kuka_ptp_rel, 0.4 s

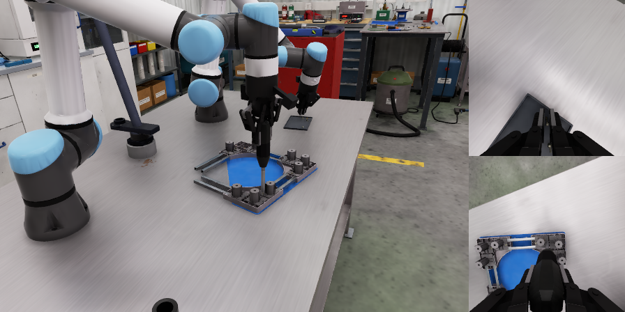R joints 17 7 106 113 89 37, 509 -137 954, 0 1 -100, -34 -94 -1, 34. L joints -21 10 130 133 112 109, 446 522 803, -24 30 -92, 78 63 0, 7. Camera 791 -895 1283, -39 81 -43, 91 41 -4

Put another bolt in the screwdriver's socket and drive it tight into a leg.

R: PTP_REL {A1 -0.03, A2 0.15, A3 0.14, A4 0.29, A5 0.00, A6 -0.03}
R: GRIP(24.6)
L: GRIP(8.5)
